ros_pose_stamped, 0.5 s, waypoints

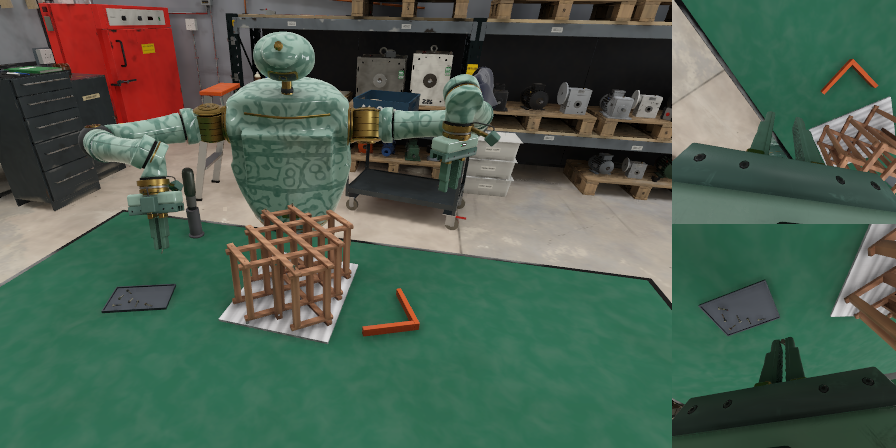R 527 -268 151, 36 9 -93, -3 100 9, 6. L 440 419 274, 0 0 -100, 56 -83 0, 26. Base. Camera 1320 127 628, -88 2 -47, 1 100 2
right_pose: {position: {x: 0.5270, y: -0.2683, z: 0.1511}, orientation: {x: -0.006, y: 0.982, z: 0.046, w: 0.185}}
right_gripper: {position: 0.0062}
left_pose: {position: {x: 0.4402, y: 0.4189, z: 0.2741}, orientation: {x: -0.955, y: -0.296, z: -0.001, w: 0.001}}
left_gripper: {position: 0.0263}
base: {forward: 0.0000, left: 0.0000, turn_left: 0.000}

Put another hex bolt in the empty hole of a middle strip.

right_pose: {position: {x: 0.5090, y: -0.1686, z: 0.2060}, orientation: {x: 0.060, y: 0.990, z: 0.074, w: -0.100}}
right_gripper: {position: 0.0000}
left_pose: {position: {x: 0.4405, y: 0.4191, z: 0.2738}, orientation: {x: -0.955, y: -0.296, z: -0.001, w: 0.001}}
